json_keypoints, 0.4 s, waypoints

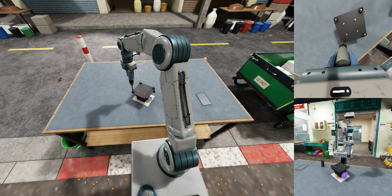R 591 207 291, 0 0 -100, -74 -67 0, 36. Base. Camera -1 143 758, 62 -6 -78, -10 -99 0
{"arm": {"points": [591.2, 206.6, 411.3, 612.0, 225.5, 291.3, 570.5, 188.0, 291.3]}, "base": [0.0, 0.0, 0.000]}

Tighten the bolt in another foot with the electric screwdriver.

{"arm": {"points": [590.0, 208.6, 409.2, 607.6, 223.3, 289.2, 573.4, 192.7, 289.2]}}
